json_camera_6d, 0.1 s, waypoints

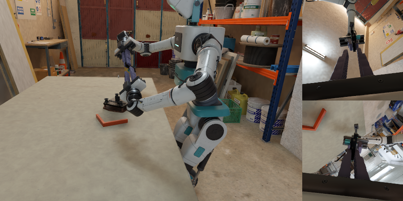R -124 -190 1175, 16 74 -66, 74 -53 -41, 8. L -109 -145 1123, -18 -68 71, -71 59 38, 24. Base. Camera 491, 4 -95 -32
{"right": {"position": [-0.124, -0.190, 1.175], "rotation": [0.648, 0.421, 0.635, 0.743, -0.530, -0.408], "gripper": 0.008}, "left": {"position": [-0.109, -0.145, 1.123], "rotation": [0.678, 0.442, 0.587, -0.713, 0.588, 0.381], "gripper": 0.024}, "base": [0.000, 0.000, 0.000]}

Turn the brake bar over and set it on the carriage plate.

{"right": {"position": [-0.133, -0.178, 1.186], "rotation": [0.494, 0.427, 0.757, 0.855, -0.397, -0.334], "gripper": 0.000}, "left": {"position": [-0.111, -0.130, 1.114], "rotation": [0.597, 0.579, 0.556, -0.781, 0.579, 0.235], "gripper": 0.035}, "base": [0.000, 0.000, 0.000]}
